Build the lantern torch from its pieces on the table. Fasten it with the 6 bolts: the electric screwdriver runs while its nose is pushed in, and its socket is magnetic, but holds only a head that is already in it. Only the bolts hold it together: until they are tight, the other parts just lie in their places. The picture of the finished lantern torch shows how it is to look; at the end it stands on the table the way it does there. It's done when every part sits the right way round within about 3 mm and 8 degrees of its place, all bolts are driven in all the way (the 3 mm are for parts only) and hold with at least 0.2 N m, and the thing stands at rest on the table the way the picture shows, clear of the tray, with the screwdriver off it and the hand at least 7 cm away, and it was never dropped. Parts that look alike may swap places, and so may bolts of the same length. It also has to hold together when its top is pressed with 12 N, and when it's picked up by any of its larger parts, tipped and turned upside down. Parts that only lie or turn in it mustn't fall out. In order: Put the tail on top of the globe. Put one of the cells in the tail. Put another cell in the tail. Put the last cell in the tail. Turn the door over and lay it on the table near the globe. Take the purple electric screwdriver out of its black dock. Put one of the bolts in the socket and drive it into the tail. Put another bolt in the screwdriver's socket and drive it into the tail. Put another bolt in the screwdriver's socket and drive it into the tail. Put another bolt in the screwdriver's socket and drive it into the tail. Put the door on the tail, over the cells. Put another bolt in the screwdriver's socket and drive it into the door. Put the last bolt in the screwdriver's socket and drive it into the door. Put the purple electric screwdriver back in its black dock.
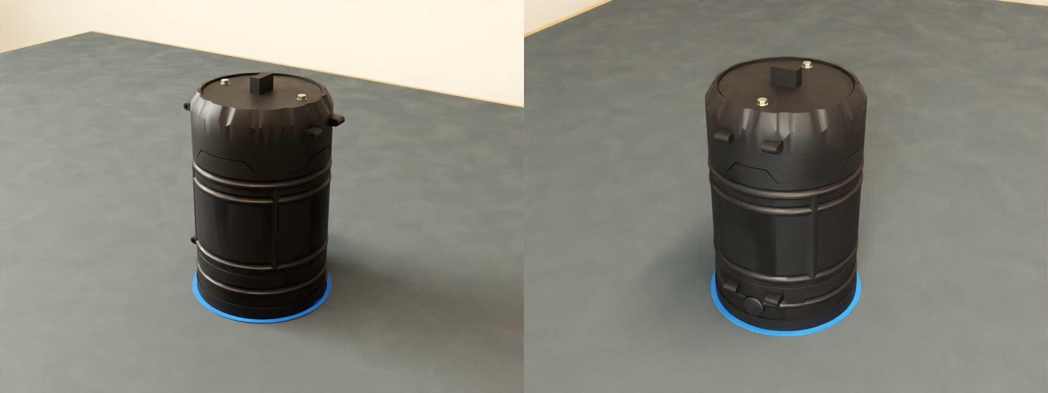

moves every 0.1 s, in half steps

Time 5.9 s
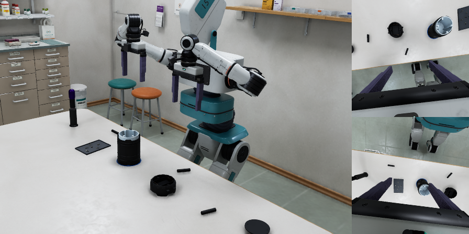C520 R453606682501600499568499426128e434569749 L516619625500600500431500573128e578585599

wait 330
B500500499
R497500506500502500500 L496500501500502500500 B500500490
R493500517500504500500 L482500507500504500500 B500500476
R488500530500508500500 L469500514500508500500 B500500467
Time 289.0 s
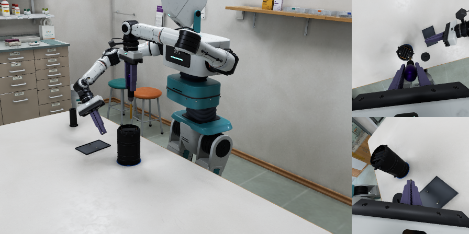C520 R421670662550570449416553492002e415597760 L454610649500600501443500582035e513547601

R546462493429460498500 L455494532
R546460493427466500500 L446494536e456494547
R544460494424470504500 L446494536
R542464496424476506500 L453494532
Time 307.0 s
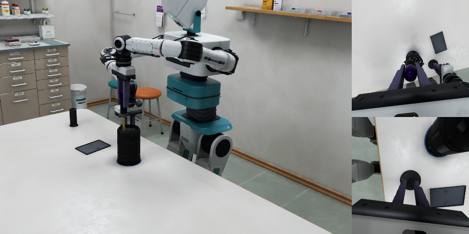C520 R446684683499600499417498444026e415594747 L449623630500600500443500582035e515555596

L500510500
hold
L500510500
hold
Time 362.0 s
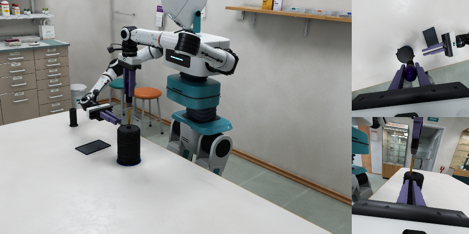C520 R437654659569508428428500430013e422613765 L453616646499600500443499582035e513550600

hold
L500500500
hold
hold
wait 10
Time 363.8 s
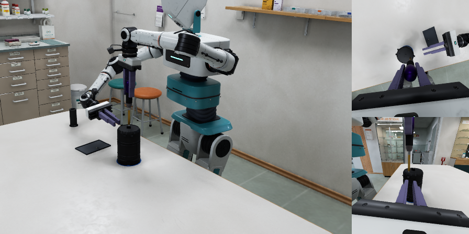C520 R435657659567519429426517435017e420610766 L453616646499600500443499582035e513550600

R477530502563516488500 L500506500
R473534503574522488500e474432495 L500508500
R470538506578530489500 L500510500
R468538506578536489500
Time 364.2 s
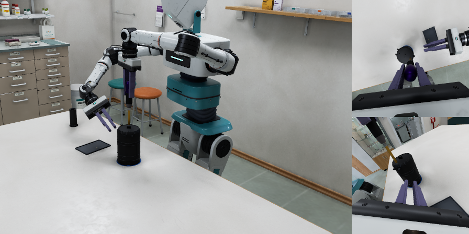C520 R429665661557552437420552470017e415596765 L453617646499600500443499582035e513550600

R467538504573542490500 L500508500
R467538504571546493503e486418446
R466538506570550497500
R464536507567554501500e498432435
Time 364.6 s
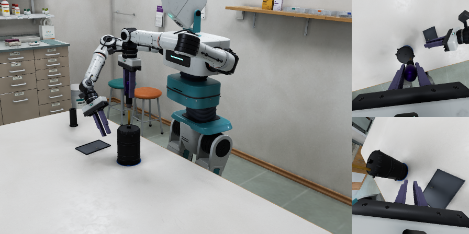C520 R422673662540580455423556530020e412579754 L453617646499600500443499582035e512550600

R464536509562560504497e504450438
R464536509557564509500e509458432 L500508500
R464536509550566514500e514468429
R466532510546568517506e518482430
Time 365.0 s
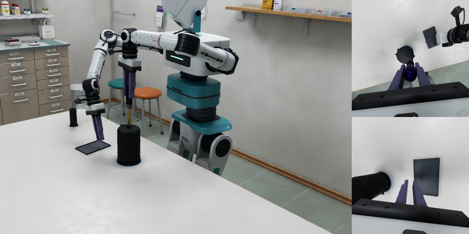C520 R414681665516596478448527581016e414570739 L453618646499600500443499582035e512550600

R468526508541564518500e518496436 Le502502500
R468524508535560519500e517508442 L500506500
R477520506525548517500e513516454 L500508500
R485516505518534514500e510518471
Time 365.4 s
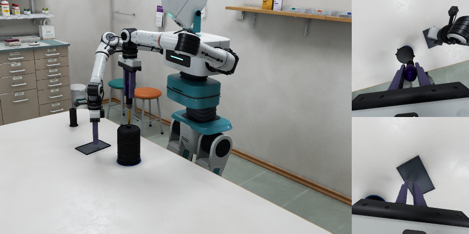C520 R409685666499600499483501599016e417572727 L453617646499600500443499582035e513550600

R491508502509520508500 L500508500
hold
R498500500
L500508500
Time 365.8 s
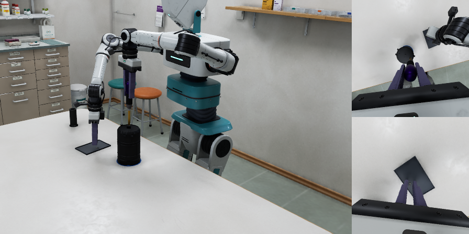C520 R408686667496600501489498599016e418573725 L453618646499600500443499582035e513550600

hold
hold
L500508500
hold
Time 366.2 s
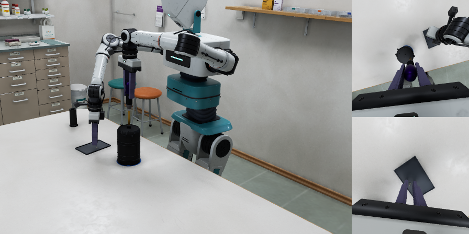C520 R408686667496600501489498599016e418573725 L453618646499600500443499582035e513550600

R500500500 L500508500
hold
L500508500
hold
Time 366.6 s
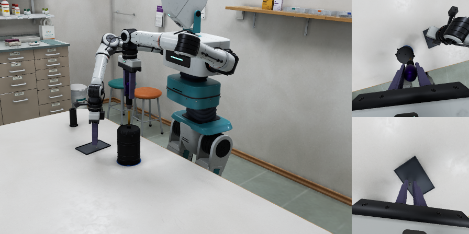C520 R408686667496600501489498599016e418573725 L453618646499600500443499582035e513550600

L500510500
hold
hold
hold
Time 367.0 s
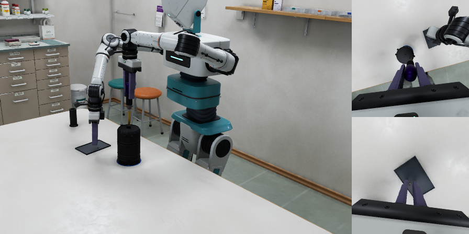C520 R408686667496600501489499599016e418573725 L453618646499600500443499582035e512550600

hold
hold
hold
L500508500
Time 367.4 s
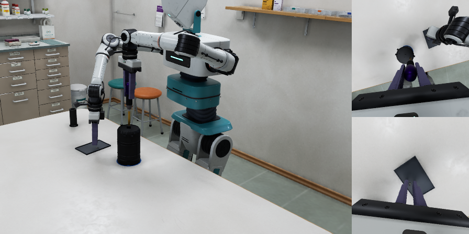C520 R408686667496600501489499599016e418573725 L453618646499600500443499582035e512550600

L500510500
hold
hold
hold
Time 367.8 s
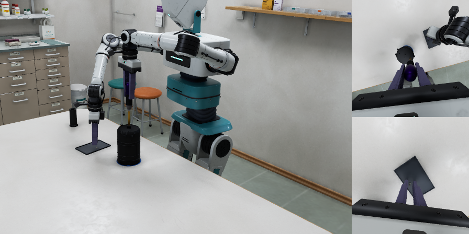C520 R408686667496600501489499599016e418573725 L453619646499600500443499582035e512551600

hold
L500510500
hold
hold
L500510500
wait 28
L500510500500500500500
hold
hold
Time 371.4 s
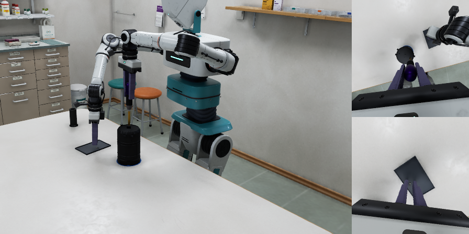C520 R408686667496600501489499599016e418573725 L453619646499600500443499582035e512551600

hold
hold
hold
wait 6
R500504500e497510504 L500508498
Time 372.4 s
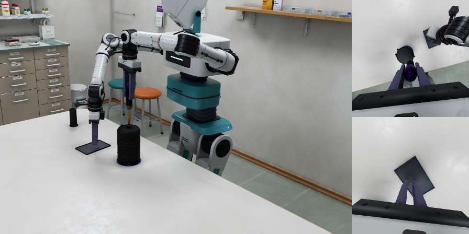C520 R408686667496600501489499599016e418573725 L453619646499600500443499582035e512551600

R500510500 L500504498
R500516502e497520504 L500498500
R498518500 L500492500
R498518502e499524504 L500480500
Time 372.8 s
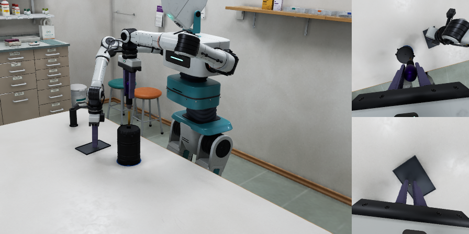C520 R408690667497600501489498599016e418577726 L453618646499600500443499582035e512550600

R500516500 L500466500e504482503
R502510500e499518504 L500458500
R500506500 L500462500e502478502
L500478500
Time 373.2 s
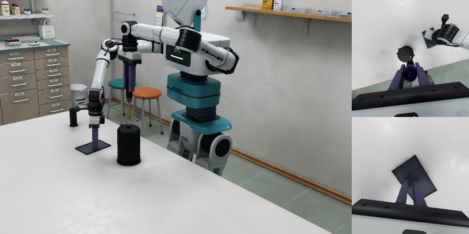C520 R408692667496600501489498599016e417581727 L453610646499600500443499582035e513546601

L500484500
L500488500
hold
hold
hold
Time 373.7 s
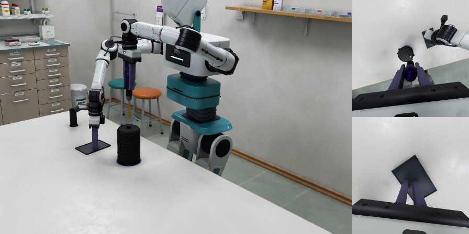C520 R408692667496600501489498599016e417581728 L453608646499600500443499582035e513546601

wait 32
R500502500
hold
R498504500
R498504500500500500484
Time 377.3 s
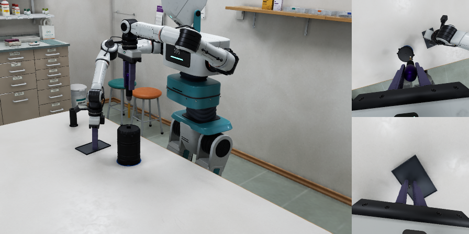C520 R408692667497600501489498599016e417582727 L453608646499600500443499582035e513546601

hold
hold
hold
hold
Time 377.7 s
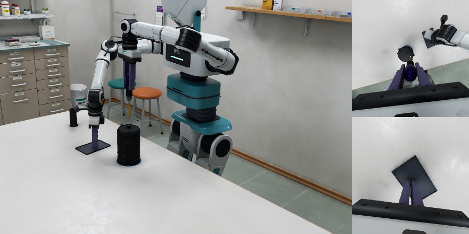C520 R408692667497600501489498599006e417582727 L453608646499600500443499582035e513546601

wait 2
R500502500
R500498502
R497492504
R495488507 L500498500
R491490513
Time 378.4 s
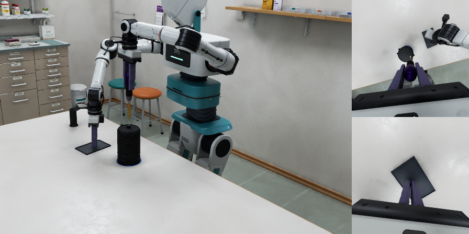C520 R407691668496600501489499599006e417580728 L453608646499600500443499582035e513546601

R489498516
R489506512
R495510507502500500514e498516508
R499508504502500500509
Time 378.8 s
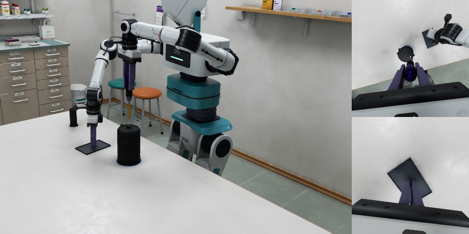C520 R405692671496600502489498599006e416582731 L453608646499600500443499582035e513546601

R500506502500500500500
hold
hold
R504498499
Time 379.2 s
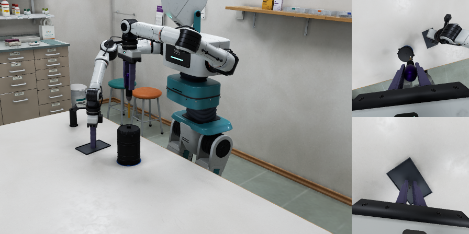C520 R405692671497600502489498599015e416583731 L453608646499600500443499582035e513546601

R508496500500500498500
R516496503501500494500
R522496504502500492500
R522500504502500492503
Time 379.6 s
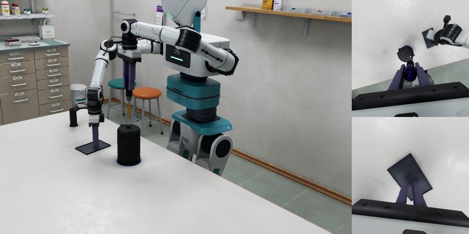C520 R409692671501600502489498599015e416582732 L453608646499600500443499582035e513546601

R520502504499500494500
R512502502
R506502501500500498500
R502502500502500498495
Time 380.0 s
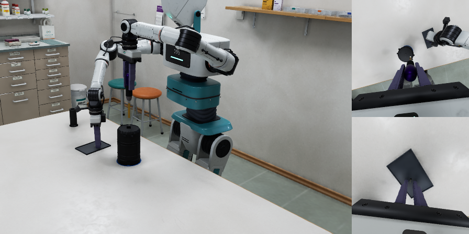C520 R411692672503600502489498599018e416583732 L453608646499600500443499582035e513546601

hold
hold
R500500500498500500505
hold
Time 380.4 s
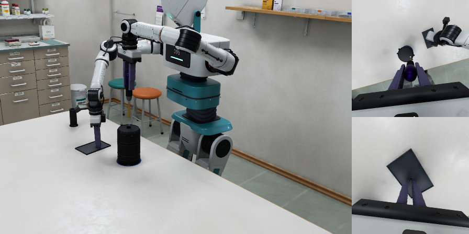C520 R411692672504600502489498599013e416583732 L453608646499600500443499582035e513546601

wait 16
R500500500500500500494
hold
hold
hold
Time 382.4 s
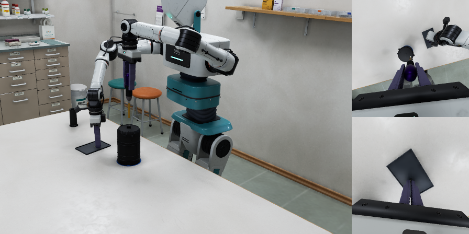C520 R411692672504600502489498599004e416583732 L453608646499600500443499582035e513546601

hold
hold
hold
R498498500
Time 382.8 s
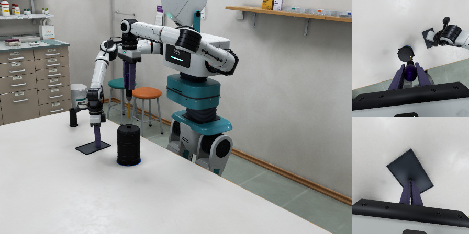C520 R411692672504600502488498599004e416583732 L453608646499600500443499582035e513546601

R496498499
R496500499
R496500499
R496500499
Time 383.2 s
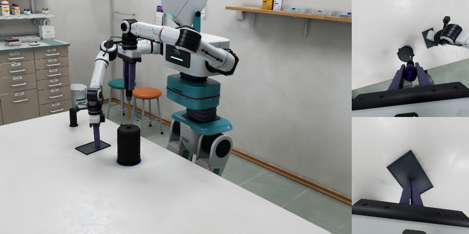C520 R410692671504600502488498599004e416583732 L453608646499600500443499582035e513546601

R498502500
hold
R500502500500500500495
hold
R500504502
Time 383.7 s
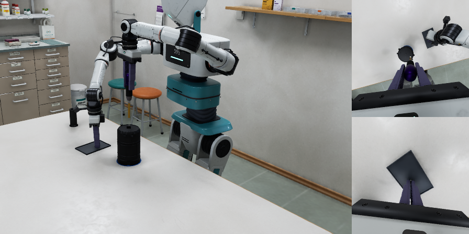C520 R410692671504600502489498599003e416584732 L453608646499600500443499582035e513546601

hold
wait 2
R500502500
R500496500
R500488500500498500500
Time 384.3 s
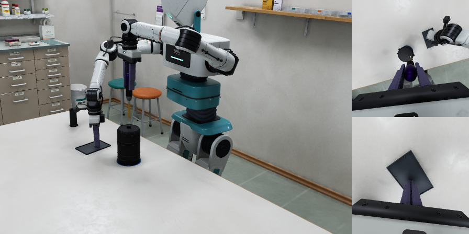C520 R410692671504600502488498599002e416583732 L453608646499600500443499582035e513546601

R502478498496492497500
R507472497491486494500
R513468496485474491500
R518466493478462488500
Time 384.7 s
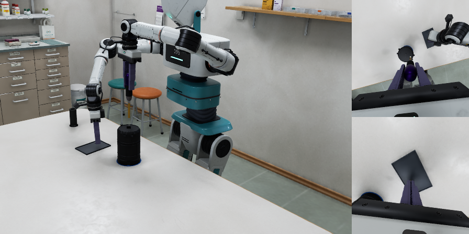C520 R411686671508600496476505597002e414581738 L453608646499600500443499582035e513546601

R525466488469452484500
R529468487461444480500
R531468488454440483500
R531468486450438486500
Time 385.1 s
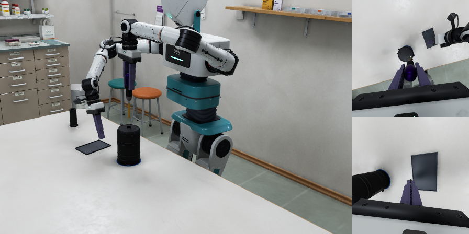C520 R417679668526593475443536574002e413585752 L453608646499600500443499582035e513546601

R533468486445440491500
R531468488442444495500
R531466490437446498500 L495498503
R531466490435450502500 L490498508
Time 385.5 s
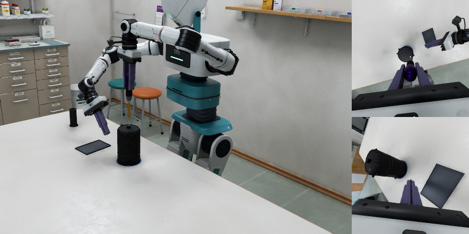C520 R424672665546575453423560521002e415596763 L453608646499600500443499582035e513546602

R531466488432454505500 L480498517
R531464488429458507500 L470498527
R531464490429464511500 L461500535
R528466491426470512500 L456500538
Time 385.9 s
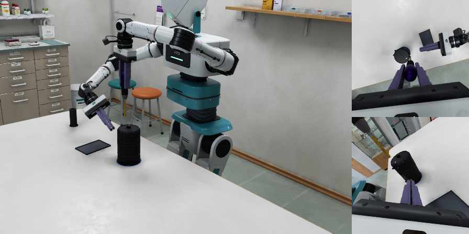C520 R431664661560548437422551464002e420608769 L446608652499600500443500582035e507547608

R526466493426476514500 L458500537
R526468493428480513500e525546495 L466500530
R522474494438484513500 L476498520
R515480495451490511500 L486498511
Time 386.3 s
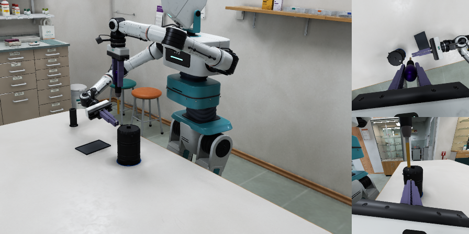C520 R436657660568518429427515434002e425618768 L439608659499600500443500582035e500547616

R511486496468494508500 L493498507
R507490497481498504500
R504496499489498502500
R502500500
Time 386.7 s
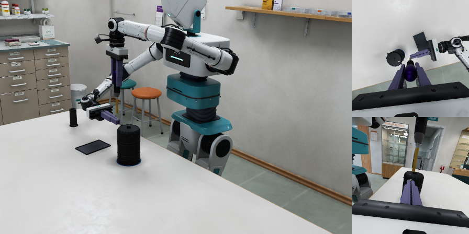C520 R437654659569508428428500430002e427622767 L438608659499600500443499582035e499547617

hold
hold
hold
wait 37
L502502500
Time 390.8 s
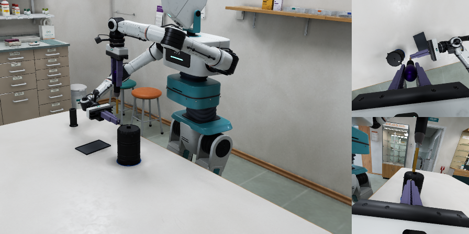C520 R437654659570508429428500430002e427622767 L438608659499600500443499582035e499547616

L502508502
L504516503
L504522503
L504522503
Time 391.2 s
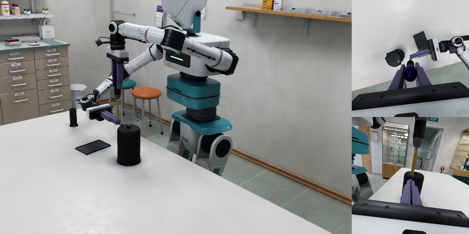C520 R437654659570508429428500430002e427622767 L438612660499600500443499582035e499549616

L502518500
R500498500 L500512500
L500510500e500498500
L500508500
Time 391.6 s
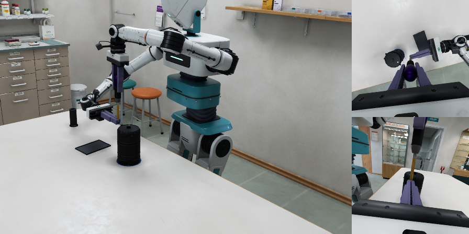C520 R437654659570508429428500430002e427622767 L438616660499600500443499582035e499550615

L502506500
L502510500
L500512500
L500510500
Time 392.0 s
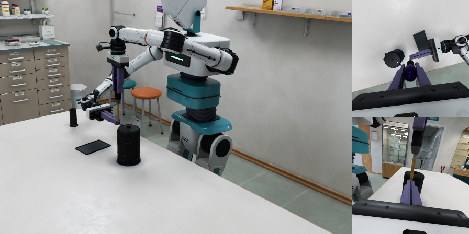C520 R437655659570509429428500430002e427621767 L438617660499600500443499582035e499550615

L502510500
hold
L502506500
L500502500
